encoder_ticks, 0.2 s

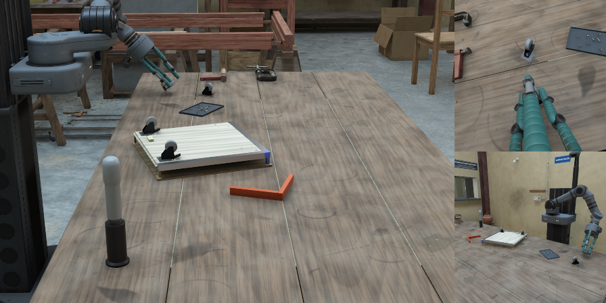R joints -25 -67 56 97 -78 58 98, 396 459 56, 68 -1 -74, 36 -87 33, 38. Torso joints 711. Base. Camera 577 -2079 649, 1 94 -33, 100 -1 -1
1769,1286,2679,3148,1158,2711,3160,38,711,0,0,2048

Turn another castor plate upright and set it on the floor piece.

1751,1247,2741,3136,1059,2819,3229,29,711,0,0,2048
